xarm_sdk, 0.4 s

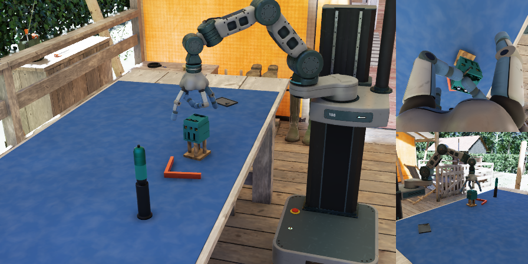R 377 -514 165, 0 0 -100, 58 81 0, 3, tips 0 -11 127, 97 0 156, 0 12 127, -97 0 155. Base. Camera 1998 70 823, -86 -31 -40, -32 95 -3
arm.set_servo_cartesian([377.1, -514.4, 164.9, -179.8, -0.1, 144.3])
arm.set_gripper_position(17)
arm.move_thumb(0.0, -10.8, 127.2)
arm.move_index(97.3, 0.0, 156.1)
arm.move_middle(0.0, 11.5, 127.0)
arm.move_ring(-97.2, 0.0, 155.4)
base.move(0.0, 0.0, 0.0)

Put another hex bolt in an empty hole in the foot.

arm.set_servo_cartesian([410.5, -507.6, 158.6, -179.8, -0.1, 165.5])
arm.set_gripper_position(0)
arm.move_thumb(0.0, -8.4, 124.9)
arm.move_index(98.1, 0.0, 155.6)
arm.move_middle(0.0, 6.7, 123.0)
base.move(0.1, 0.0, 0.0)
